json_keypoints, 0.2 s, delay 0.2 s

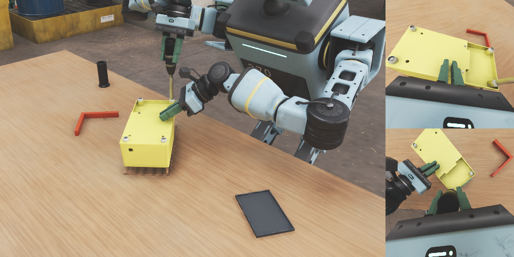R 439 -160 262, 34 9 -94, 25 -97 0, 32. L 531 -87 126, 58 -58 -58, -71 -71 0, 8. Base. Camera 1160 668 656, -61 -61 -51, -71 70 0
{"right": {"points": [398.6, -170.8, 373.9, 433.0, -134.9, 261.6, 445.8, -185.7, 261.5]}, "left": {"points": [461.1, -17.5, 195.5, 520.8, -96.6, 126.2, 540.4, -76.9, 126.3]}, "base": [0.0, 0.0, 0.000]}

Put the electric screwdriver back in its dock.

{"right": {"points": [398.8, -170.3, 389.1, 437.4, -150.1, 276.8, 442.4, -169.6, 276.8]}, "left": {"points": [462.4, -17.9, 190.4, 520.8, -96.3, 119.4, 541.2, -75.8, 119.5]}, "base": [0.0, 0.1, 0.000]}
